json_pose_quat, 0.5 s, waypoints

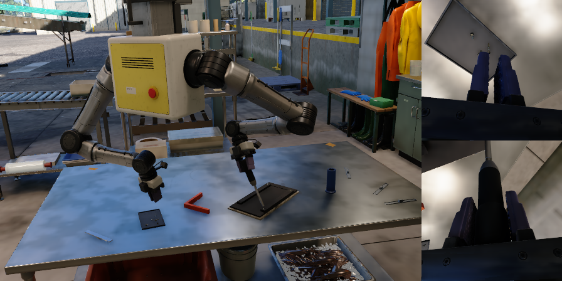R 275 -200 197, -26 -43 -86, 4 -90 44, 35. L 5 75 108, 23 -3 -97, -10 -100 0, 11. Base. Camera -1026 -1020 819, 75 58 -31, 60 -80 -5
{"right": {"position": [0.275, -0.200, 0.197], "rotation": [0.224, 0.966, -0.010, -0.131], "gripper": 0.035}, "left": {"position": [0.005, 0.075, 0.108], "rotation": [0.008, 0.992, -0.048, 0.118], "gripper": 0.011}, "base": [0.000, 0.000, 0.000]}

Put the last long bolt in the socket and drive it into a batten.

{"right": {"position": [0.275, -0.199, 0.198], "rotation": [0.225, 0.965, -0.010, -0.131], "gripper": 0.000}, "left": {"position": [0.005, 0.076, 0.074]}}
